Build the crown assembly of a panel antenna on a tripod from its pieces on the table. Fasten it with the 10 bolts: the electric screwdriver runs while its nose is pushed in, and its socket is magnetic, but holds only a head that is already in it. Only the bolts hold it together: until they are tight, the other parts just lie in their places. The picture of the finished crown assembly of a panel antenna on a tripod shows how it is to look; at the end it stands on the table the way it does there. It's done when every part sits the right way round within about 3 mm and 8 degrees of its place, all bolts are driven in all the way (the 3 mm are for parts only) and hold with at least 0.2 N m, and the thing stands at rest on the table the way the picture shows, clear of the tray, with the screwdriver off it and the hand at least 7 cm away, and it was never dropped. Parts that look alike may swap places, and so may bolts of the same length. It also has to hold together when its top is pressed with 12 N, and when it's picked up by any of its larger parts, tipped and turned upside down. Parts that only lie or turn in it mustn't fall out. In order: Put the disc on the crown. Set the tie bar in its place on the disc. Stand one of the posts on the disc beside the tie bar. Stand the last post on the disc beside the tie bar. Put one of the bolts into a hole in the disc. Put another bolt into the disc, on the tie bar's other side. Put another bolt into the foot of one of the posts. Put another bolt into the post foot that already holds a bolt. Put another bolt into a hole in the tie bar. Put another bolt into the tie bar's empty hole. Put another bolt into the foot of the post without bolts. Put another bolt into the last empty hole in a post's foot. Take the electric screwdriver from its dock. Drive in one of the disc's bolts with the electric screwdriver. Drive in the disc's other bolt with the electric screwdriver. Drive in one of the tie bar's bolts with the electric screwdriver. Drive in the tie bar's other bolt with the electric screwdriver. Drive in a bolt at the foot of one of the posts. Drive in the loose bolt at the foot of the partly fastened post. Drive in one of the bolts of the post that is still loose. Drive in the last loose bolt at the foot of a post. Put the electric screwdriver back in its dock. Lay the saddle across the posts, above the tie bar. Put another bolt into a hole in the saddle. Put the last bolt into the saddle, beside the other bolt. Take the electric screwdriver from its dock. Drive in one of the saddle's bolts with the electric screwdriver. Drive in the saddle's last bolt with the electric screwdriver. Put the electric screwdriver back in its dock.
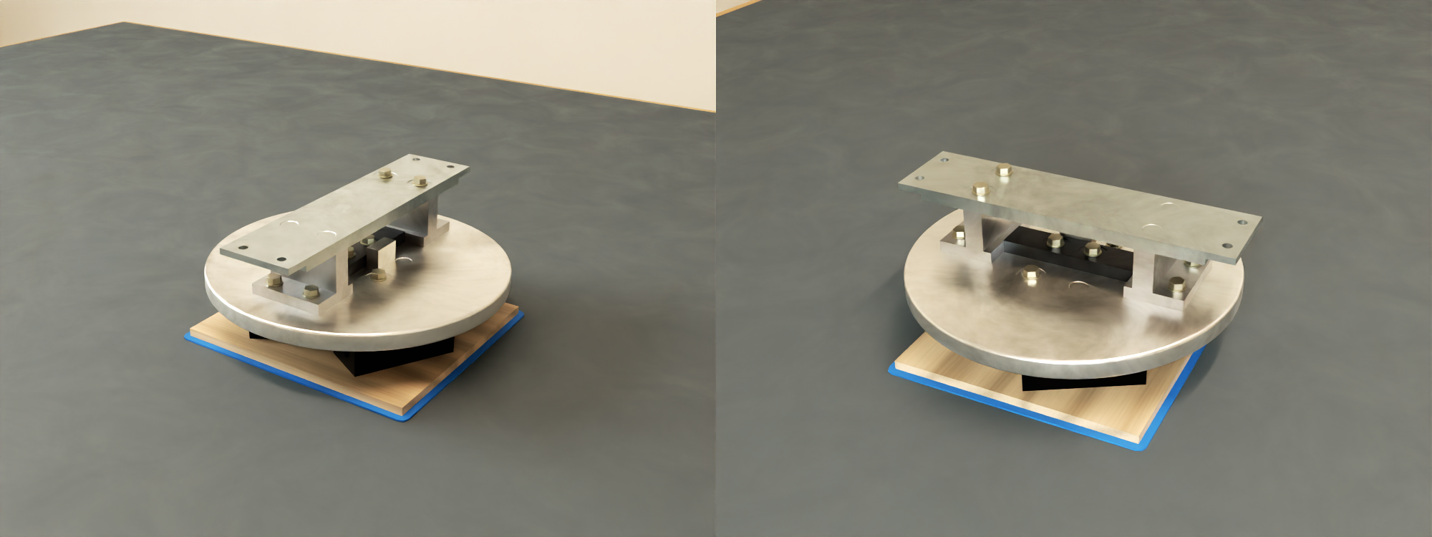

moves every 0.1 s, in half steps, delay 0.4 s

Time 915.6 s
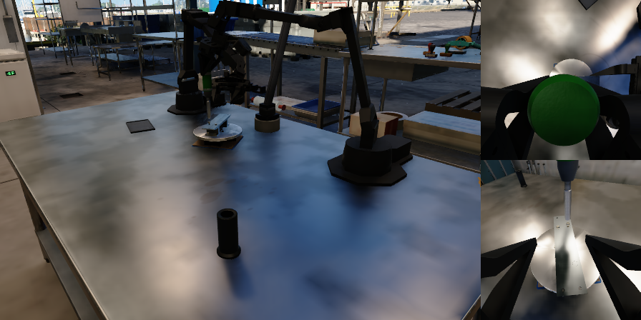C524 R480577551469550419407499535062 L470547532464593510536504593030

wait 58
L500466498
L496474499504500507500
L494482499503500505500
L492488500
L492492500501500504500
L492494500
L494494499500500502500
L494494499
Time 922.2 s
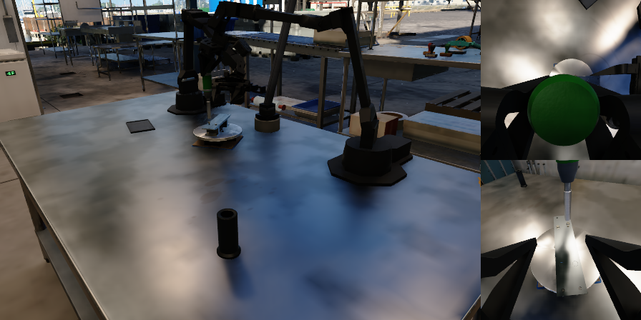C524 R480577551469550419407499535062 L470547532464593510536504593030

L494494499
L494494499501500504500
L494494499
L496492499500500502500
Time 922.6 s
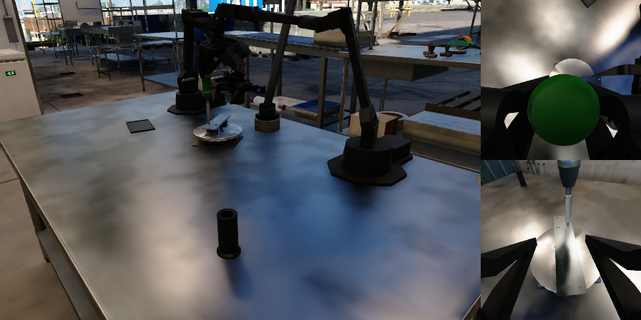C524 R480577551469550419407499535062 L469549532465593510536504593030

hold
hold
hold
hold
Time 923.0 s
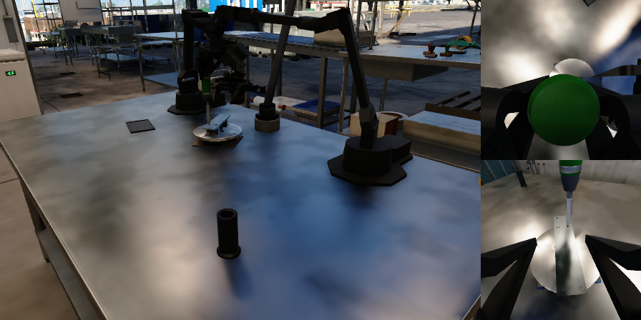C524 R480577551469550419407499535062 L469550532465593510537504593030

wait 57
L500476498503500505500
L503456497505500511500
L505450497
hold
L506456499504500509500
L504466499504500507500
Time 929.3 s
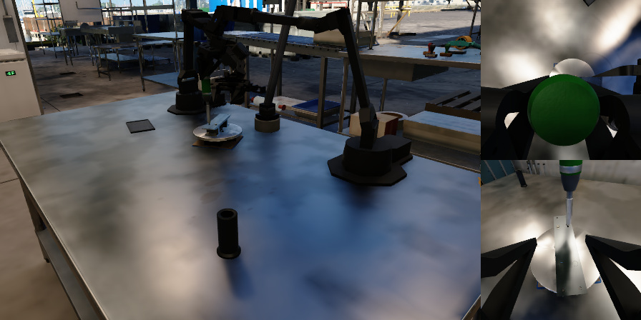C524 R480577551469550419406499535062 L469550532466593510537504593030

L502474500503500505500
L500484502503500503500
L500486502
hold
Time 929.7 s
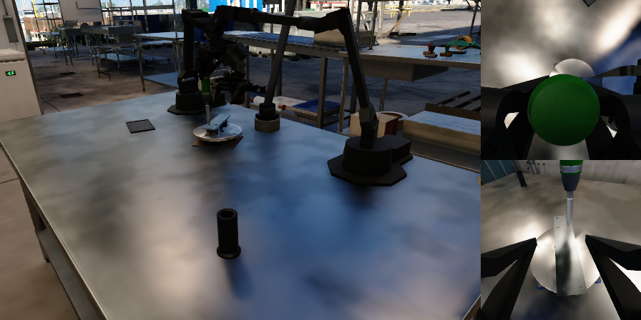C524 R480577551469550419406499535062 L469550532465593510536504593030

L500486500501500504500
hold
hold
hold
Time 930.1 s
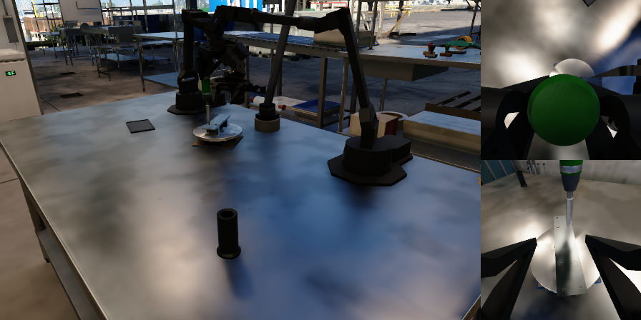C524 R480577551469550419406499535062 L469550532465593510537504593030

hold
L500486500
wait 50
L500478500503500505500
L501460498504500509500
L503450497505500511500
L507450496
L508454498504500509500
L506462499504500507500
L504472501503500505500
L502480501503500503500
L502484501502500501500
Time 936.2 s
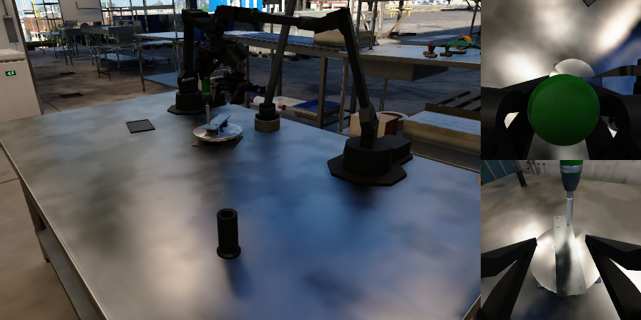C524 R480577551469550419406499535062 L469550532465593510537504593030

L502486501
hold
hold
hold
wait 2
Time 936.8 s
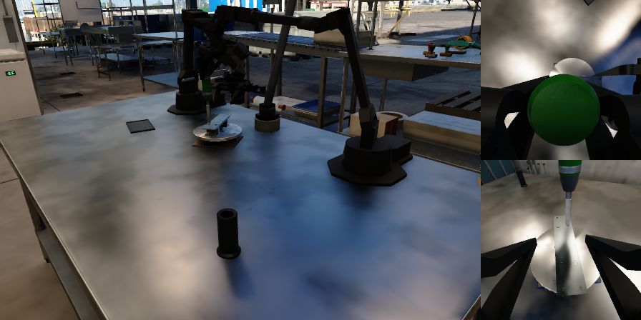C524 R480577551469550419406499535062 L469550532466594510537504593030

hold
hold
hold
hold
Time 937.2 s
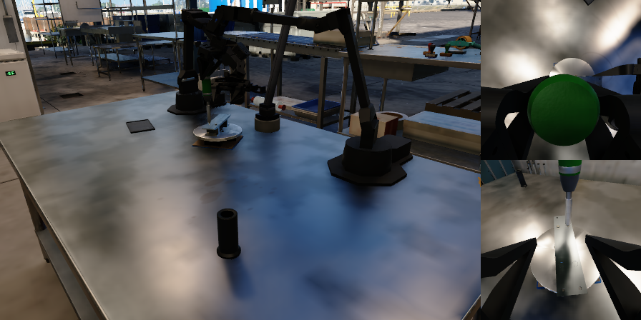C524 R480577551469550419406499535062 L469550532466594510537504593030

hold
hold
hold
hold
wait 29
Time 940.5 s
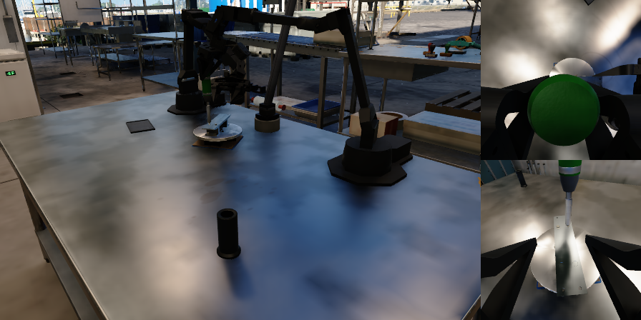C524 R480577551469550419406499535062 L469551532466594509537504593030

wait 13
L498490500500500502500
L498496499
L497500497500500500500
L497500497
L497502497
L497506497500500498500
L500508498
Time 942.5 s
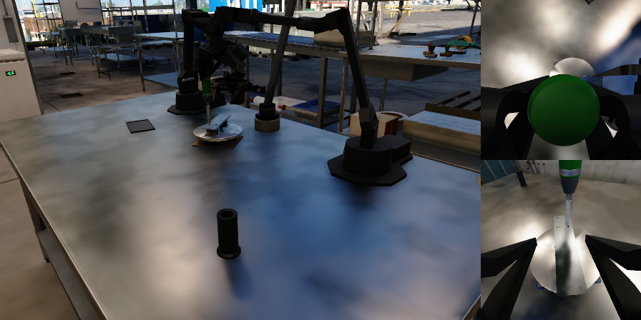C524 R480577551469550419406499535062 L469551532466594509537504593030

hold
L500506500
L500508500
hold
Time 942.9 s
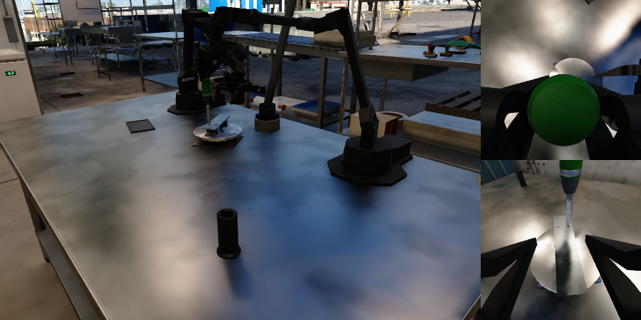C524 R480577551469550419406499535062 L469551532466594509537504593030

L500510500
hold
L500512500497500497500
hold
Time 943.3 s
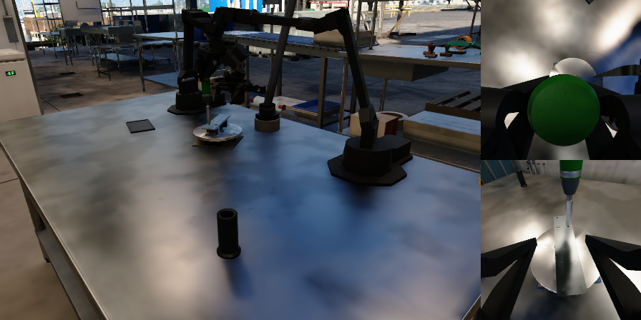C524 R480577551469550419406499535062 L469552532467594509537504593030

hold
L500508500
hold
L500508500
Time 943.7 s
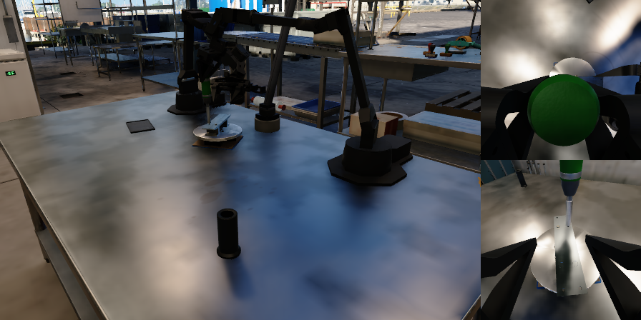C524 R480577551469550419406499535062 L469552532467594509537504593030

L500508500
hold
L500508500
L500510500
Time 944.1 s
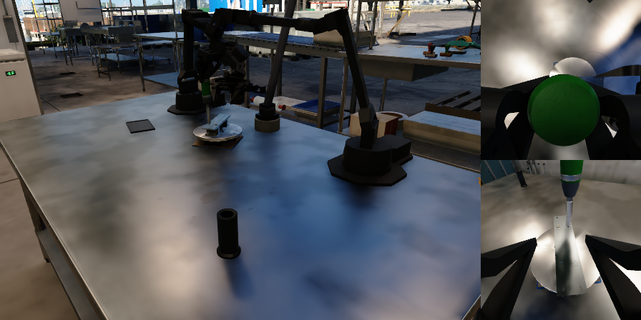C524 R480577551469550419406499535062 L468553532467594509537504593030

hold
hold
hold
L500510500
